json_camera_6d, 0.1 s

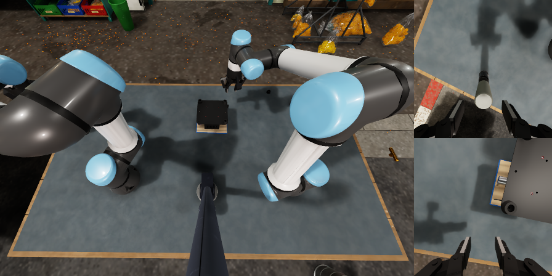R 135 -273 894, 0 43 90, -98 16 -8, 41. L -709 -147 720, 0 42 91, 46 81 -37, 63. Camera 842, 0 -43 -90
{"right": {"position": [0.135, -0.273, 0.894], "rotation": [0.180, 0.887, -0.425, -0.984, 0.162, -0.079], "gripper": 0.041}, "left": {"position": [-0.709, -0.147, 0.720], "rotation": [0.888, -0.418, 0.193, 0.461, 0.808, -0.368], "gripper": 0.063}}

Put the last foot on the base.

{"right": {"position": [0.184, -0.286, 0.908], "rotation": [0.273, 0.868, -0.415, -0.962, 0.246, -0.119], "gripper": 0.041}, "left": {"position": [-0.709, -0.147, 0.720], "rotation": [0.888, -0.418, 0.194, 0.461, 0.808, -0.368], "gripper": 0.063}}
